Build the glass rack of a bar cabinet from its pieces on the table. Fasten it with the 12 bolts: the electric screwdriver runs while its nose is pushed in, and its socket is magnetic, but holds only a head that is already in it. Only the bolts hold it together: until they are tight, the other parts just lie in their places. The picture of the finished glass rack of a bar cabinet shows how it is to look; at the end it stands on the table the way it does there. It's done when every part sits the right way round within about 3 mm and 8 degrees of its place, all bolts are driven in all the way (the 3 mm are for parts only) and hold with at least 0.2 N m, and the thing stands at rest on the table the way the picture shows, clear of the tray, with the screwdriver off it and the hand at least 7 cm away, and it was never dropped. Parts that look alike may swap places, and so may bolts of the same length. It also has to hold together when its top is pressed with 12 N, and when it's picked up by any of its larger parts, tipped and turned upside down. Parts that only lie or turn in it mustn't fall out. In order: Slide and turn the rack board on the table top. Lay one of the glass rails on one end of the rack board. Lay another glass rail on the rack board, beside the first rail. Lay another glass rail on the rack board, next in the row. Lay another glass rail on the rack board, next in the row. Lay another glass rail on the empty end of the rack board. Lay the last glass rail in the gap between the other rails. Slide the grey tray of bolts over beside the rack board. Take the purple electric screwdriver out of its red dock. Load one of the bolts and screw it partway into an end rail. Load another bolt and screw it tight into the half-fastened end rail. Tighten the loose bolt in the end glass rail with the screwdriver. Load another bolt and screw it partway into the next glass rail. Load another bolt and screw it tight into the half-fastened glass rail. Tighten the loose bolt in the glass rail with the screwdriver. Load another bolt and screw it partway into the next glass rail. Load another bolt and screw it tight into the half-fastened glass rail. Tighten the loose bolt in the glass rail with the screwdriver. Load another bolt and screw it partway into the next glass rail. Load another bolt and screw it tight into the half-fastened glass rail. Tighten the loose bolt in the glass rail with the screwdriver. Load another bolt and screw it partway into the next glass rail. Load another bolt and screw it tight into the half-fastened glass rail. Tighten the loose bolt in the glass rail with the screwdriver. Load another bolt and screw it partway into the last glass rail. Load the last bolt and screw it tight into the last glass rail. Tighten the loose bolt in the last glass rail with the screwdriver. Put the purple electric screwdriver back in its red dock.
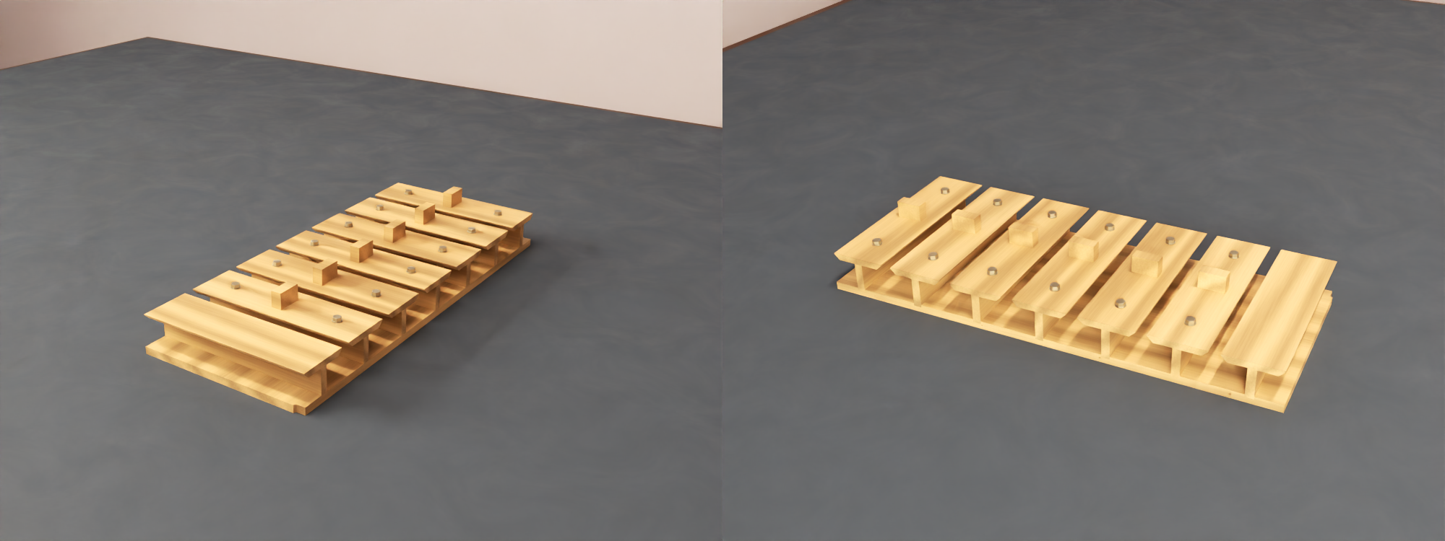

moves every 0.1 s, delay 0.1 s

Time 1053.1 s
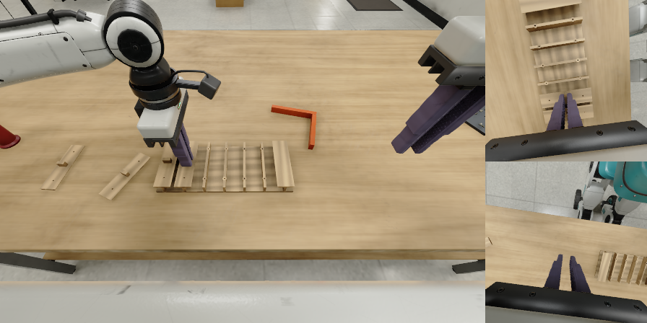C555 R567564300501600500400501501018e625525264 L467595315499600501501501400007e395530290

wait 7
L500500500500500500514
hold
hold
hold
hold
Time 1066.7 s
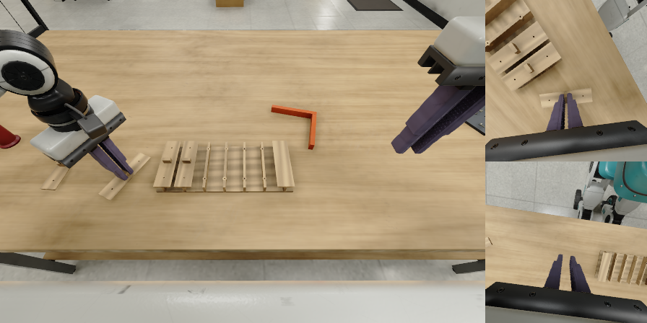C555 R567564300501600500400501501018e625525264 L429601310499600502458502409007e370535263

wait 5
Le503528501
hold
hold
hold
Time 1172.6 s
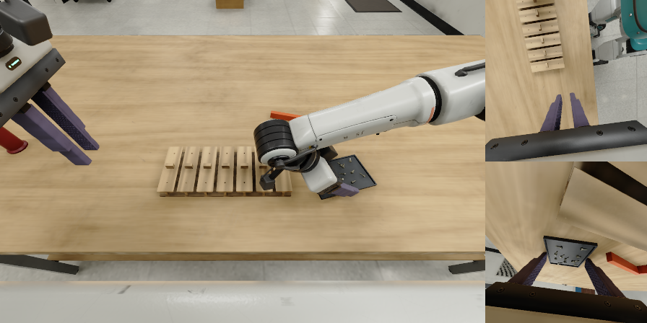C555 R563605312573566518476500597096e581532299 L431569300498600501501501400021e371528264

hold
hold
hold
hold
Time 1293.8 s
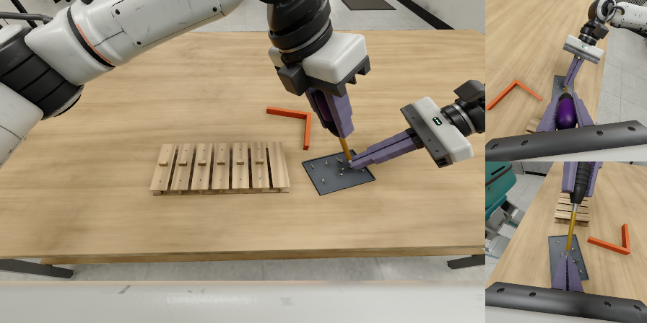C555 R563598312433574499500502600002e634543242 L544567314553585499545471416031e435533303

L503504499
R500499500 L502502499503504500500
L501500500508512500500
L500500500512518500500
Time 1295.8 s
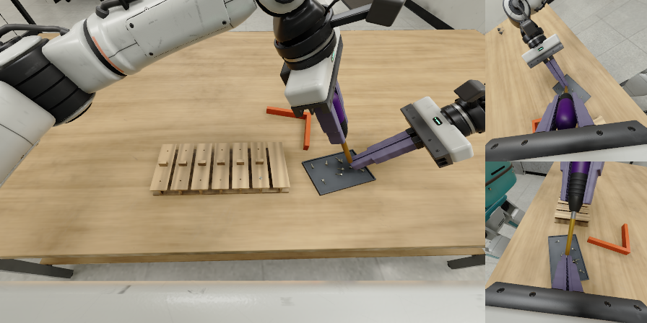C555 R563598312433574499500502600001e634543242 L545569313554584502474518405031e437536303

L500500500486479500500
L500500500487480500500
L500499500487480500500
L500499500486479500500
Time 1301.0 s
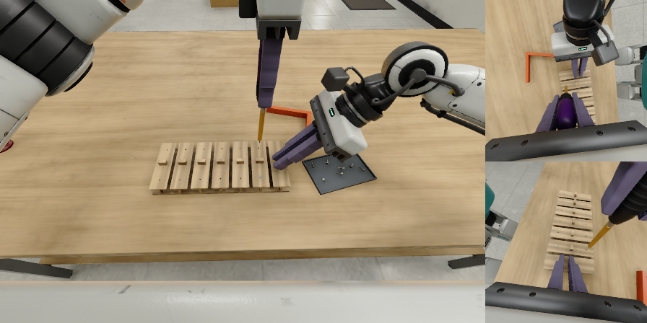C555 R518595311444583498500502600011e618548272 L509560326498600502501502400031e445523302

L500505500
R500502500
hold
hold
Re491531498
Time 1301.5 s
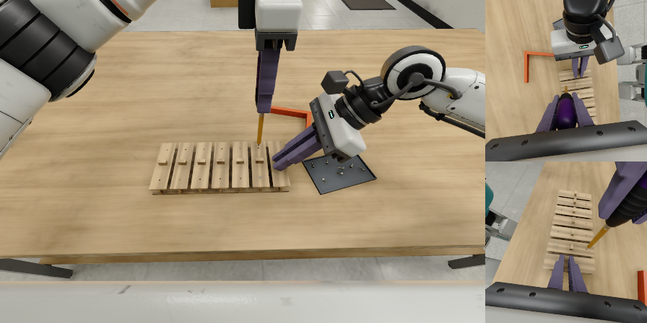C555 R518595311444583499500501600011e618549272 L509562326498600501501501400031e444525302

hold
L500500500
hold
hold
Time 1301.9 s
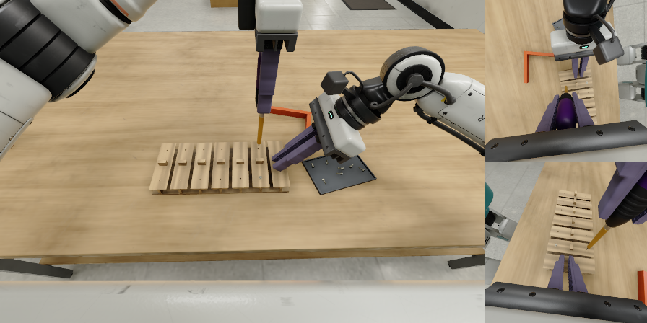C555 R518596311444583499500501600011e616557271 L509562326498600501501501400031e444526302

hold
hold
hold
hold
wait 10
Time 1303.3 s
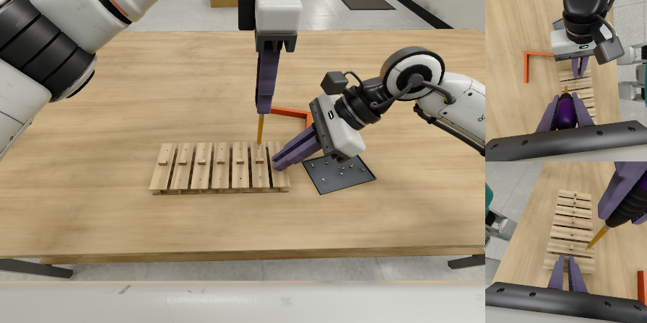C555 R518596311444583499500501600011e616557271 L509562326498600501501501400031e444526302

hold
hold
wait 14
L500500500
L500501500
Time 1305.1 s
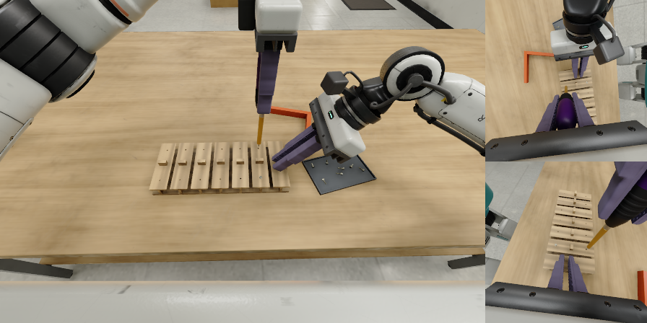C555 R518596311444583499500501600011e616557271 L509562326498600501501501400031e444526302

L500503500
L500503500
L500502500
L500502500
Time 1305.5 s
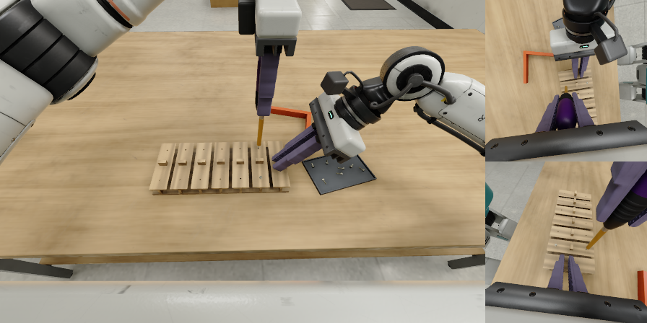C555 R518596311444583499500501600011e616557271 L509564326498600501501501400031e444526302

L499502500
L499502500
L500502500
hold
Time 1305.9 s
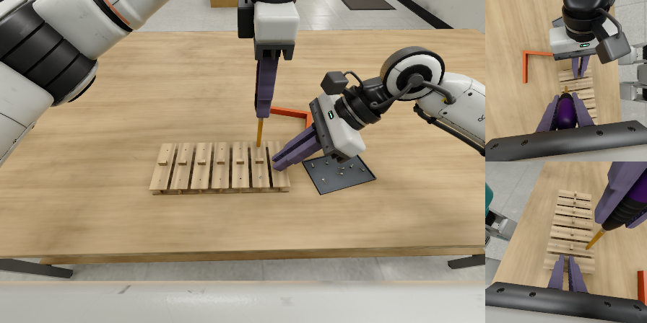C555 R518596311444583499500501600011e616557271 L509565326498600501501501400031e443527302

hold
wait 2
Le503505500
hold
hold
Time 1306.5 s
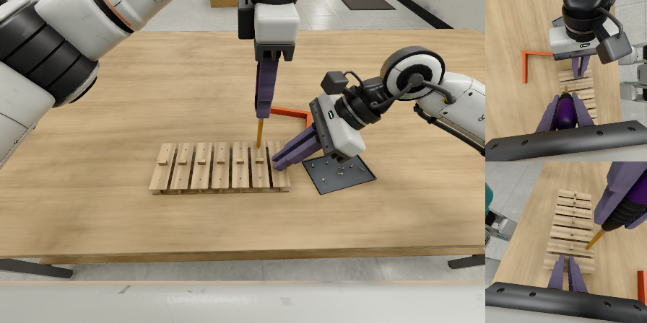C555 R518595311444583499500501600011e616557271 L509565325498600501501501400031e444528302

hold
hold
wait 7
L499501500
L499502500
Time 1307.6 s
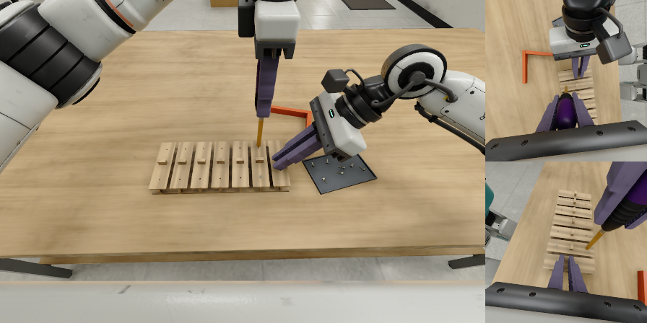C555 R518595311444583499500501600011e616557271 L509564325498600501501501400031e444528302

L500503500
L500503500
L500504500
L500505500
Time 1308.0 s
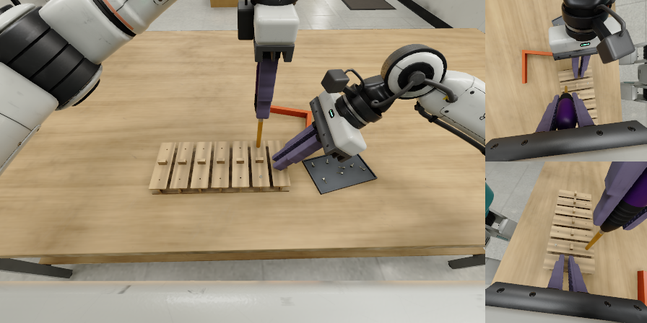C555 R518595311444583499500501600011e616557271 L508565326498600502501502400031e444529303

hold
L500504500
hold
hold
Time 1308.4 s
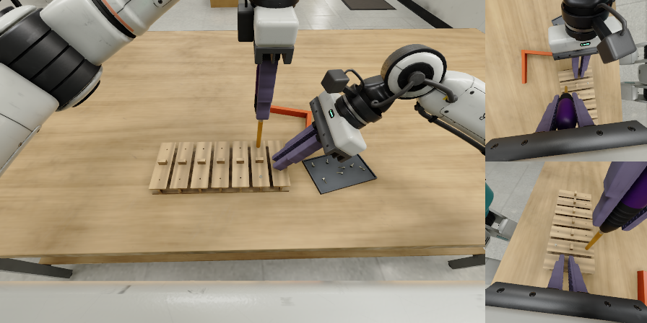C555 R518595311444583499500501600011e616557271 L508566325498600502501502400031e444529303

hold
hold
hold
hold
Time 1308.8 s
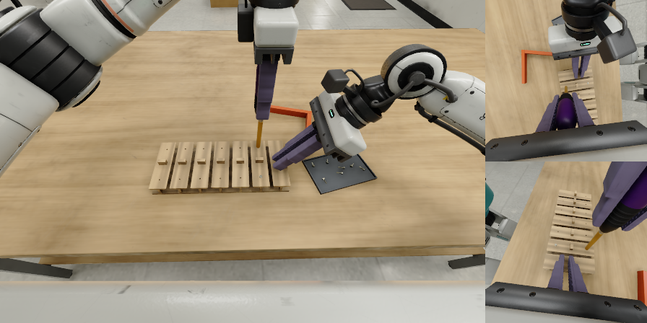C555 R518595311444583499500501600011e616557271 L508566326498600502501502400031e444529303

hold
hold
hold
hold
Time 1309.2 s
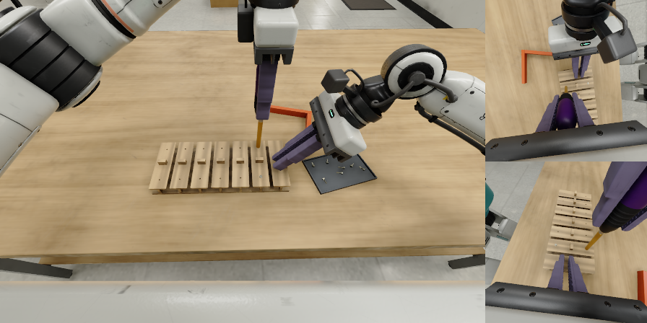C555 R518595311444583499500501600011e616557271 L508566326498600502501502400031e444529303

hold
hold
L500502500
L500500500
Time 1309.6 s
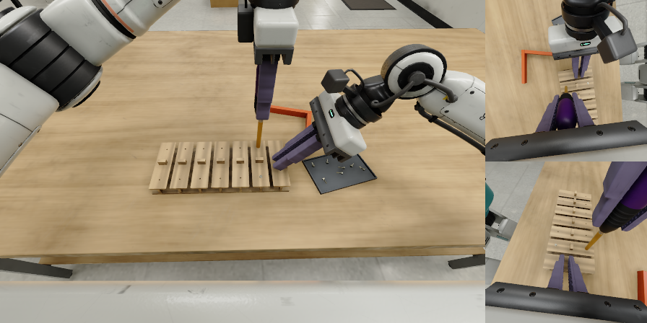C555 R518595311444583499500501600011e616557271 L508566326498600502501502400031e444529303

hold
L500501500
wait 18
L500502500
L500504500
L500505500
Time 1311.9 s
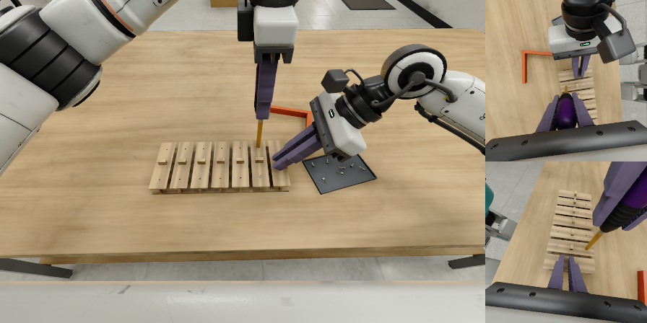C555 R518595311444583499500501600011e616557271 L508566325498600502501502400031e444529303

L500505500
hold
hold
hold
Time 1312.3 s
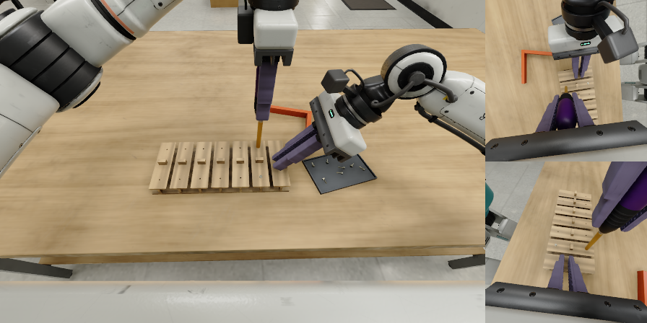C555 R518595311444583499500501600011e616557271 L508566325498600502501502400031e444529303

hold
L500504501
hold
hold
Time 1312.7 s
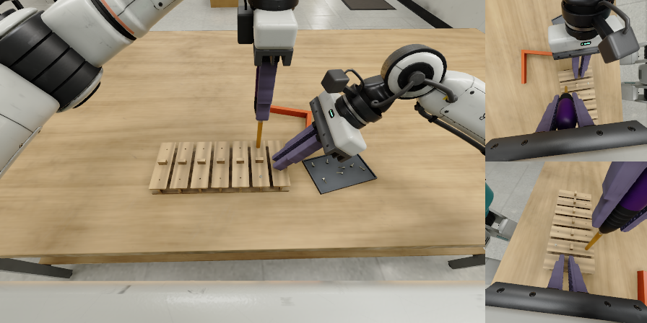C555 R518595311444583499500501600011e616557271 L508567326498600502501502400031e444530303

hold
hold
hold
L500504500
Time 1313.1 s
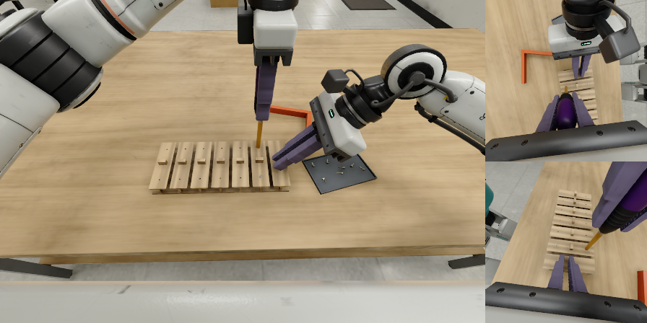C555 R518595311444583499500501600011e616557271 L508567326498600502501502400031e444530303

hold
hold
hold
hold
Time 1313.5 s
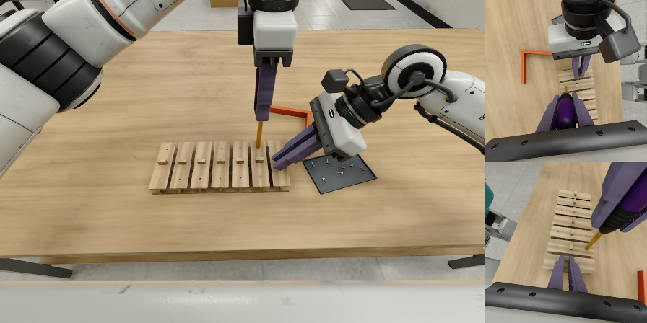C555 R518595311444583499500501600011e616557271 L508567326498600502501502400031e444530303

hold
hold
hold
L500504500
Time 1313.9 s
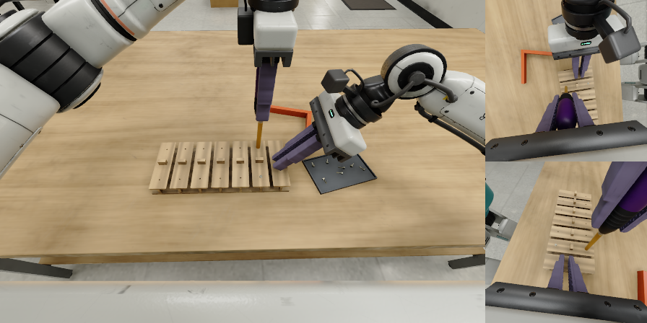C555 R518595311444583499500501600011e616557271 L508567326498600502501502400031e444530303

hold
hold
hold
hold
